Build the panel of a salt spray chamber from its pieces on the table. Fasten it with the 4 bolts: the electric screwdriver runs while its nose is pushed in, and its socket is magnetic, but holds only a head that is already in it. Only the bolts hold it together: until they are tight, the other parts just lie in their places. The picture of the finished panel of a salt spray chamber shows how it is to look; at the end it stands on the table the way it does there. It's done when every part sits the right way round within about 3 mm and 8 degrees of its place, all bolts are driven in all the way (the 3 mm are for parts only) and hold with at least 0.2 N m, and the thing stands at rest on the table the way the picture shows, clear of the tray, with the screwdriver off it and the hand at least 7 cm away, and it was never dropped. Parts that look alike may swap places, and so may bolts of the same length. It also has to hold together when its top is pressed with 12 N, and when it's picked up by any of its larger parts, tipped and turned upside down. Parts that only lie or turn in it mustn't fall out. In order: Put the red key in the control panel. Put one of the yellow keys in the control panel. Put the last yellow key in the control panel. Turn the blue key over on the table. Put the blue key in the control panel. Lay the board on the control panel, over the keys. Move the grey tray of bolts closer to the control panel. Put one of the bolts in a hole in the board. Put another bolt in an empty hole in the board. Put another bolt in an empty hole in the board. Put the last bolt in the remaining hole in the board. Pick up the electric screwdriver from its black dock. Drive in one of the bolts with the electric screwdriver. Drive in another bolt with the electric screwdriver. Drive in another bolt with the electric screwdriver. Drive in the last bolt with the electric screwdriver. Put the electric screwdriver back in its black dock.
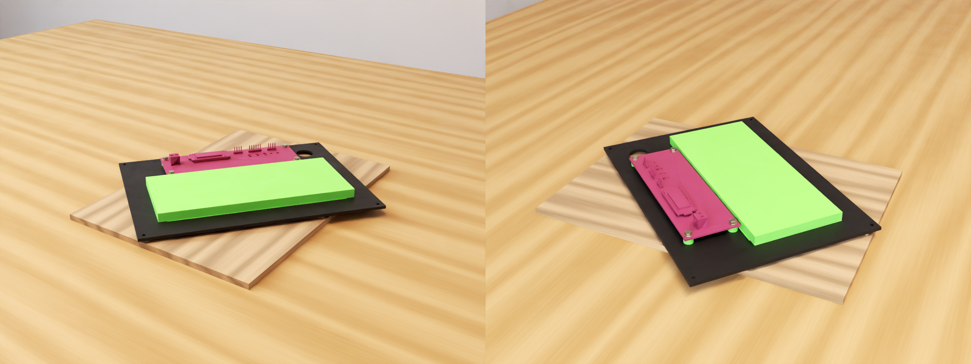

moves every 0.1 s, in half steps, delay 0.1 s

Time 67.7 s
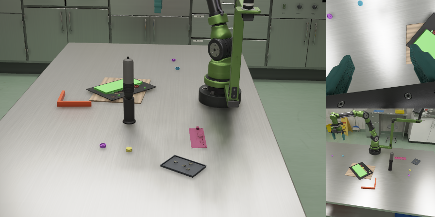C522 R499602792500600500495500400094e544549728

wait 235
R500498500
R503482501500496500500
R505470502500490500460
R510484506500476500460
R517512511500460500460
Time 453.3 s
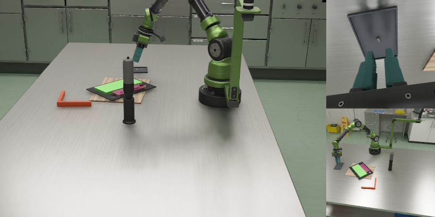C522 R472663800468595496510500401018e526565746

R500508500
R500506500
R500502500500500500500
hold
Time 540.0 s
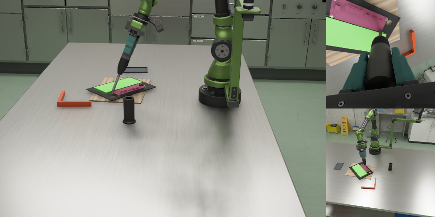C522 R468632723463591481485474405037e554544708

R501492502
R500486500
R503478501500500500500
R510468506503500494500
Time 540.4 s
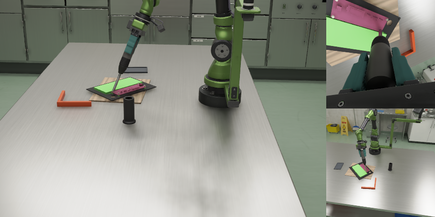C522 R469631724461590480486473405037e555543708

R516460510507500487500
R520462512510500479500
R523468513513500473500
R523478513517500471500
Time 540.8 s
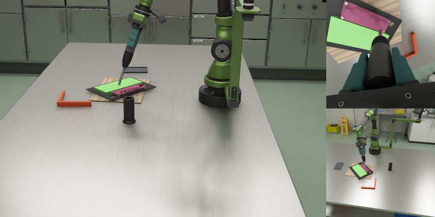C522 R472625725468593483484477404037e557543707

R523484513517500471500
R527490517515502472500
R530494518512502476500
R529498517508500485500
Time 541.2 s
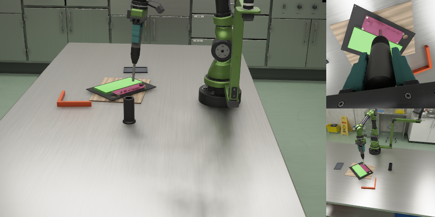C522 R478621728492600495480494402037e554544707

R524498512504498491500
R518498509
R510496506
R507496505
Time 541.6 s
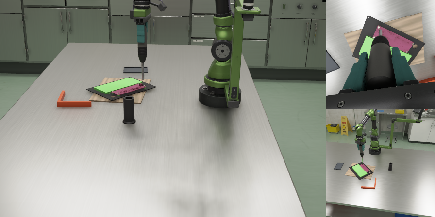C522 R483621731501600499480499402037e554543707

hold
hold
R500498500
hold
hold
R500498500
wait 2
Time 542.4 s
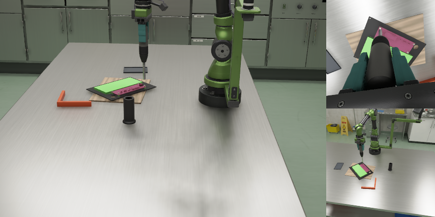C522 R484621732501600499480499402037e555543707

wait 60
R500502500
R500512500
R502518499
R502518499
R500514500
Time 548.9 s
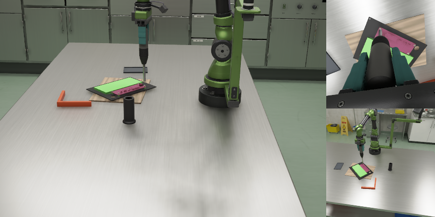C522 R484623732501600499480499402037e555543707

R500510500
R500506500
R500504500
R500502500
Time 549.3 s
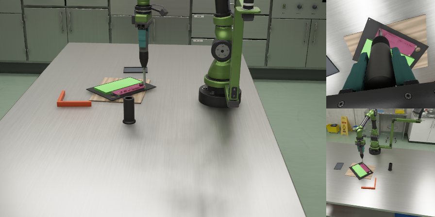C522 R485626732501600499480499402037e554544708

R500500500
R500500500
hold
hold
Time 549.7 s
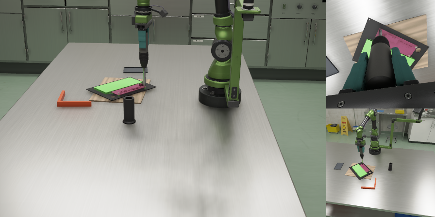C522 R484627732501600499480499402037e553544708

R503498501
hold
hold
hold
